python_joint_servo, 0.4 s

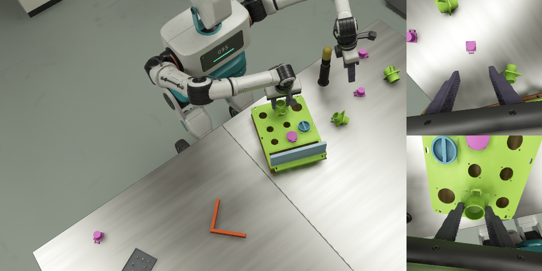R joints 115 -1 -107 78 -49 79 96, 392 81 101, -20 9 -98, -44 -90 1, 45. L joints 118 54 -100 92 -82 103 -84, 489 344 171, 8 14 -99, 86 -51 0, 61. Torso joints 204. Base. Camera 1211 -631 1663, -49 21 -85, 58 80 -14
right.servo_j([2.015, -0.011, -1.871, 1.356, -0.849, 1.376, 1.670])
right.gripper.move(0.045)
left.servo_j([2.059, 0.935, -1.749, 1.614, -1.435, 1.792, -1.461])
left.gripper.move(0.061)
torso.move(0.204)
base.move(0.000, 0.000, 0.000)

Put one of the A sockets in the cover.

right.servo_j([1.999, -0.005, -1.879, 1.369, -0.858, 1.354, 1.670])
right.gripper.move(0.034)
left.servo_j([2.059, 0.936, -1.749, 1.615, -1.435, 1.792, -1.461])
